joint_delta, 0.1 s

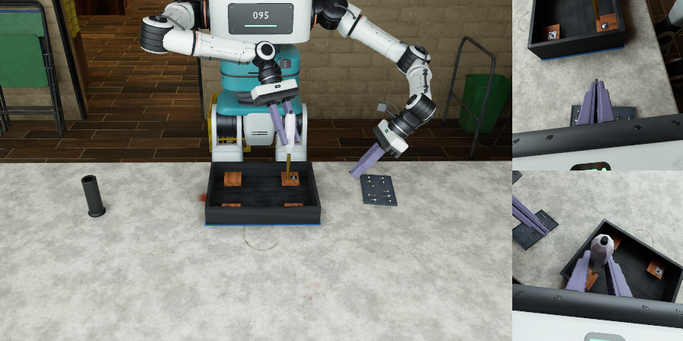R joints 94 12 -103 114 -133 70 -93, 463 79 168, 58 29 -76, 46 -89 0, 28. L joints 38 59 -44 85 102 -74 101, 475 276 61, 6 -60 -80, -100 -3 -5, 2. Torso joints 353. Base. Camera 1538 -31 781, -83 1 -56, 1 100 0

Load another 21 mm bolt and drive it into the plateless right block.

R493500493497492496503472 L455494537471589511444498 B500500500
